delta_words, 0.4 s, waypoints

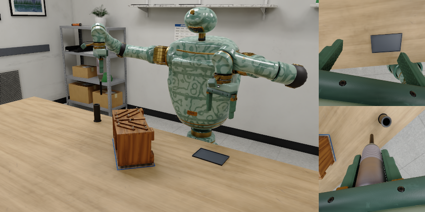R -328 298 1519, 0 100 0, -44 0 90, 35. L 243 355 1007, 0 100 1, -63 0 78, 100. Base. Camera 626, 1 32 95, 100 -2 0

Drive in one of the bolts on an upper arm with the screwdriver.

R right 92 up 19 near 113 cw 6 close 10 L up 2 near 1 tipaway 0 B500500500
